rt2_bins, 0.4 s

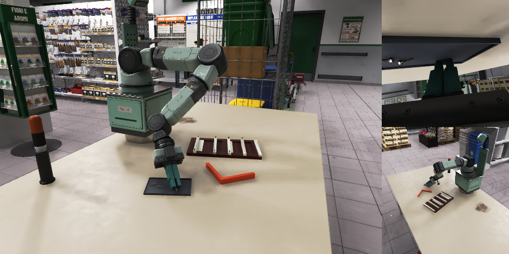R 368 -364 22, 56 -53 -64, 69 72 1, 6. Camera 700 -980 450, -39 86 -32, 91 41 0

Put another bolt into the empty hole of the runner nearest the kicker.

0 133 144 155 147 147 104 255
